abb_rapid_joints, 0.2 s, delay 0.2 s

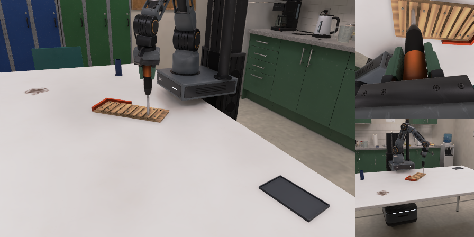R joints -40 18 113 -4 57 -21, 360 239 191, -7 -13 -99, 89 -45 0, 33. Torso joints 480. Base. Camera 726 1208 469, -42 -81 -41, -89 45 3
MoveAbsJ [-40.0,18.0,113.0,-3.8,56.8,-20.8], vmax, fine, tool0;
g_MoveTo 33.2;
Set_torso [479.9];
Set_base [0.0,0.0,0.0];

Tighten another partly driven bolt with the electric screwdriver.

MoveAbsJ [-40.0,18.2,113.1,-3.7,56.5,-20.8], vmax, fine, tool0;
g_MoveTo 0.1;
